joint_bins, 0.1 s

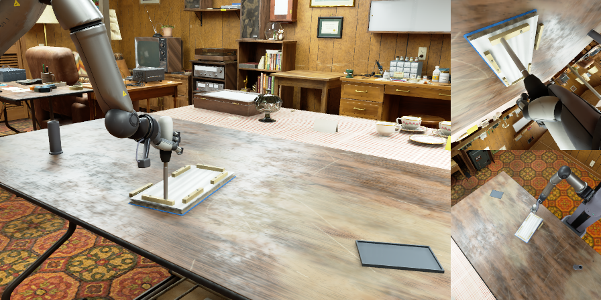R joints 151 36 -41 119 -64 55 -88, 459 -432 161, 83 -53 -20, 42 82 -39, 0, tips 31 55 85, 17 30 59, 5 28 61, -8 28 59. Torso joints 728. Base. Camera -295 -1114 438, 77 58 -27, 60 -80 1

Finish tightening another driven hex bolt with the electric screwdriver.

123 126 137 121 132 121 132 0 128 128 128 128 128 128 128 128 128 128 128 128 128 128 128 128
